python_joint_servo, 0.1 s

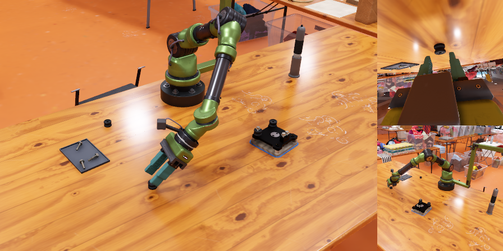R joints 0 55 -41 91 -31 41 -94, 381 -369 40, -18 -68 -71, 97 -26 0, 42. Camera 1199 -852 815, -68 50 -54, 59 81 1
arm.servo_j([-0.004, 0.968, -0.716, 1.583, -0.540, 0.724, -1.635])
arm.gripper.move(0.042)

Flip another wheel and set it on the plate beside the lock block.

arm.servo_j([-0.004, 0.980, -0.712, 1.574, -0.538, 0.726, -1.629])
arm.gripper.move(0.045)
